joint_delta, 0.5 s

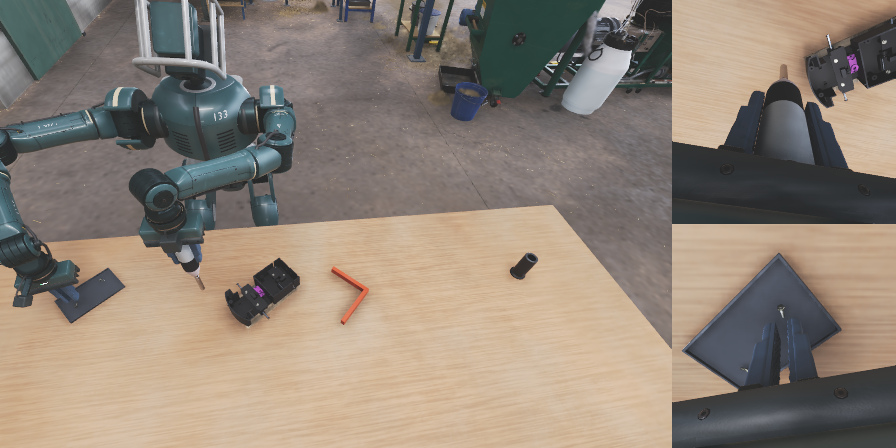R joints 107 57 -124 89 -80 70 14, 490 -365 38, 1 0 -100, 23 -97 0, 9. L joints 104 1 -82 50 -84 105 -130, 548 0 246, 0 0 -100, 1 100 0, 37. Torso joints 284. Base. Camera 1007 230 863, -64 15 -75, 16 99 6

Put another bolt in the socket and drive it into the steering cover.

R469493497488490470498501 L501499500499500501500463
